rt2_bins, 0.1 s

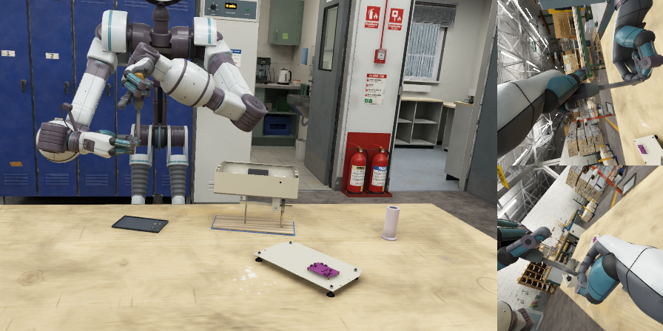R 741 -53 255, -41 91 -2, 91 40 -14, 0, tips 24 50 133, 28 65 135, 9 56 79. L 787 -6 400, 69 59 -43, -69 72 -11, 0, tips 84 -118 98, 31 -46 90, 7 -50 81. Base. Camera 2123 27 532, -95 19 -24, 18 98 6

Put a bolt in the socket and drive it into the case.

0 128 128 128 128 128 128 254 128 128 128 128 128 128 128 128 128 128 128 128 128 128 128 255 128 128 128 128 128 128 128 128 128 128 128 128
